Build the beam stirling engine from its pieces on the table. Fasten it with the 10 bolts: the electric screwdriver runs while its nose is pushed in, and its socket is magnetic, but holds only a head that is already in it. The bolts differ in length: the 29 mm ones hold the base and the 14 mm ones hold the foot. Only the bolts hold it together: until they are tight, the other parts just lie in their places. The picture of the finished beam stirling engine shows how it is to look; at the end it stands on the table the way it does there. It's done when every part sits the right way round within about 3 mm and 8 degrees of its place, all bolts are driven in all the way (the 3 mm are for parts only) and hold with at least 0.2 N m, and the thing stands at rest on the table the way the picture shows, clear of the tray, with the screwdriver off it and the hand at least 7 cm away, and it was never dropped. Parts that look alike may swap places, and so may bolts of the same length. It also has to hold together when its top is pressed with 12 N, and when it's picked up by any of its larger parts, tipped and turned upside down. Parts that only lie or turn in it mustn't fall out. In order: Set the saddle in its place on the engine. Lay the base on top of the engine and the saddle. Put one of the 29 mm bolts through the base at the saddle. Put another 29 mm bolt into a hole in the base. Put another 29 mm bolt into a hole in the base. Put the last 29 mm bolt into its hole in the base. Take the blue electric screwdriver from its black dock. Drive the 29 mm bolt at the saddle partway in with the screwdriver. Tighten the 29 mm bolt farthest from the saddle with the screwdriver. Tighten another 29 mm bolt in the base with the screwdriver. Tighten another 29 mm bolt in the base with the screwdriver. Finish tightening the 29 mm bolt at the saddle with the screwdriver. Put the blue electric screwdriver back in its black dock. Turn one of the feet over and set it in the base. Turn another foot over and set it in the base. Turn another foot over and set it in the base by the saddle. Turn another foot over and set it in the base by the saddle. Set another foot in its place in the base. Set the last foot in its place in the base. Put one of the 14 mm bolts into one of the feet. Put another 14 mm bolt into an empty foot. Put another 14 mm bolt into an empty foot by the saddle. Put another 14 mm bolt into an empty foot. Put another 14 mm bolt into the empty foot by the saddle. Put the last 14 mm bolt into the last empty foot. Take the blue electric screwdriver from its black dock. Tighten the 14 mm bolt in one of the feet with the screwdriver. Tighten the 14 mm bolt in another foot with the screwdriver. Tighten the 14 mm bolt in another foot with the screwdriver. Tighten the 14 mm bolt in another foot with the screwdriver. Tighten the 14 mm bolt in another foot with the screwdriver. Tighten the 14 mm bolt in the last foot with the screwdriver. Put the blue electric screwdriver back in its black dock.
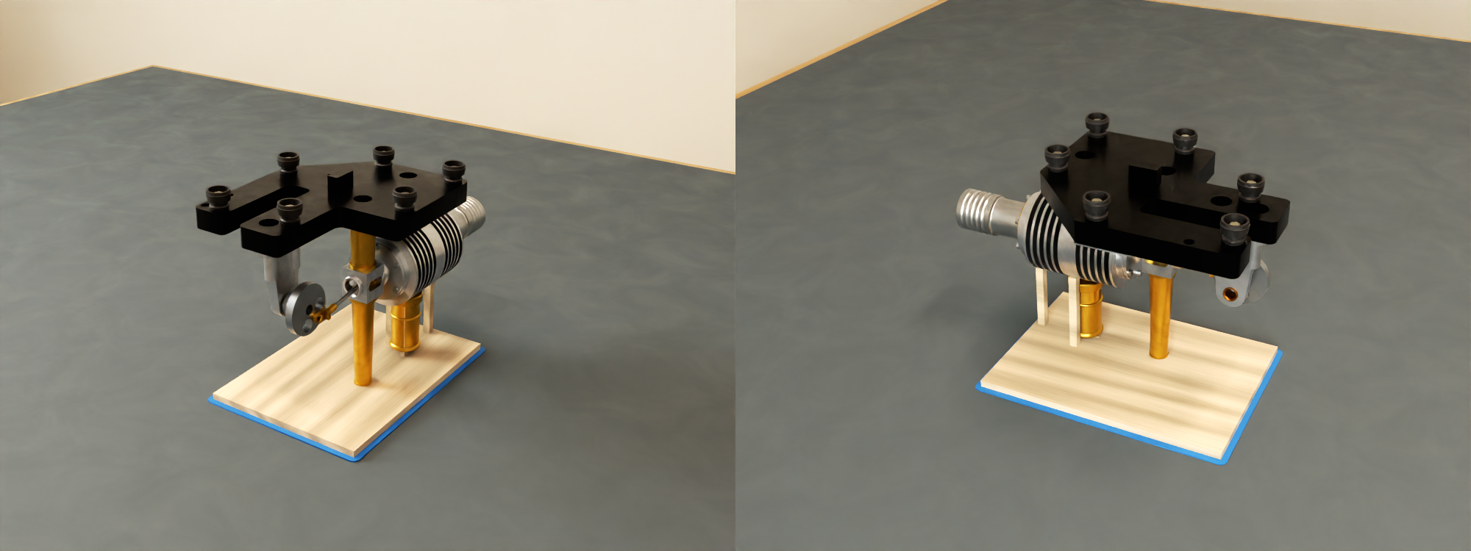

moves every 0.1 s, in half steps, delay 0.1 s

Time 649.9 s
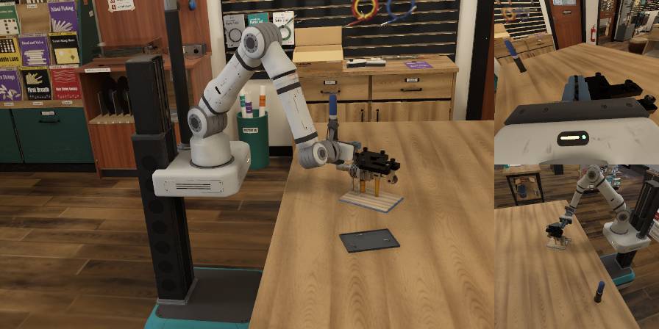C522 R580646628571515569570499428006e507555618

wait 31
R500500500
R500504500
R500506500
hold
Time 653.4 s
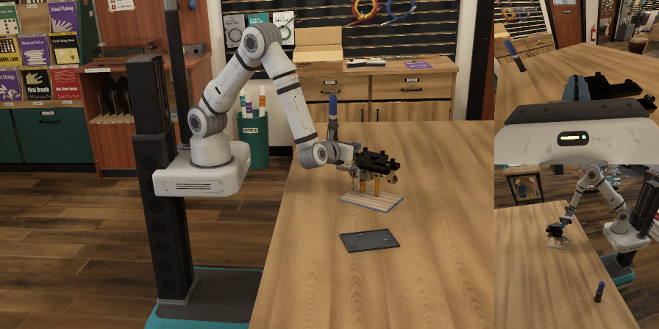C522 R580646628571515569570499428006e507555618

R500504500
hold
R500504500
R500504500
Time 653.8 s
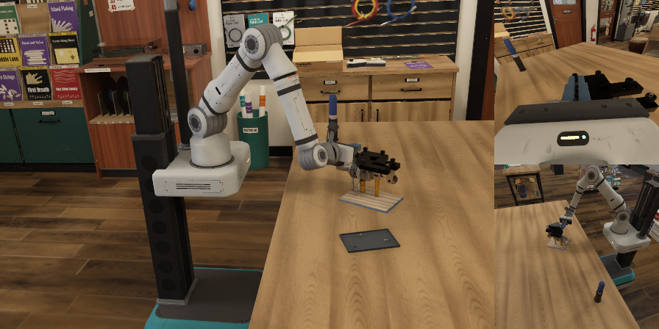C522 R580647628571515569570499428006e507556617

R497504499
hold
hold
hold
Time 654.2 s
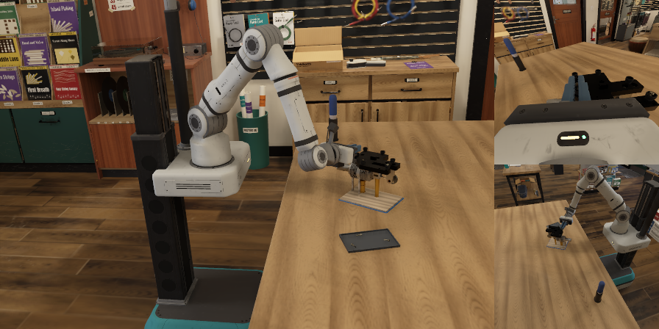C522 R580648628571515569570499428006e507557617

hold
hold
R500500500
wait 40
R500500500
R500502500
hold
hold
R501500502
R501502502
